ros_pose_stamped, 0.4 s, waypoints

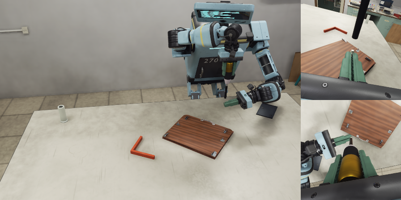R 553 -95 368, 1 0 -100, -3 -100 0, 35. L 550 -83 177, -1 -97 -23, -100 1 0, 2. Base. Camera 1791 -573 995, -85 6 -52, 8 100 -3
right_pose: {position: {x: 0.5533, y: -0.0950, z: 0.3676}, orientation: {x: -1.000, y: 0.014, z: -0.003, w: 0.002}}
right_gripper: {position: 0.0347}
left_pose: {position: {x: 0.5498, y: -0.0828, z: 0.1773}, orientation: {x: 0.553, y: -0.558, z: 0.437, w: 0.439}}
left_gripper: {position: 0.0016}
base: {forward: 0.0000, left: 0.0000, turn_left: 0.000}

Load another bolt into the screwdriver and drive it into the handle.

right_pose: {position: {x: 0.5536, y: -0.0932, z: 0.3508}, orientation: {x: -1.000, y: 0.015, z: -0.002, w: 0.003}}
right_gripper: {position: 0.0248}
left_pose: {position: {x: 0.5498, y: -0.0827, z: 0.1776}, orientation: {x: 0.553, y: -0.558, z: 0.437, w: 0.439}}
left_gripper: {position: 0.0000}
base: {forward: 0.0001, left: -0.0002, turn_left: 0.000}
